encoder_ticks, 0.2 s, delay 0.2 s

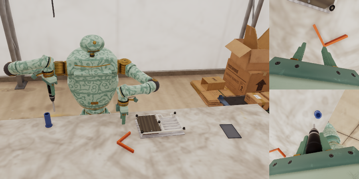R joints 129 66 -82 130 -112 134 74, 376 -268 268, 0 1 -100, -82 -57 -1, 34. L joints 96 36 -73 97 -142 129 105, 546 173 137, 0 -1 -100, 100 3 0, 50. Torso joints 201. Base. Camera 1695 4 1013, -85 18 -49, 18 98 4
3512,2796,1118,3525,776,3567,2893,34,3138,2457,1222,3156,436,3511,3246,50,201,0,0,2048

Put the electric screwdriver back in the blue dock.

3561,2895,1069,3510,711,3639,2730,0,3138,2457,1222,3156,436,3511,3246,50,201,0,0,2048
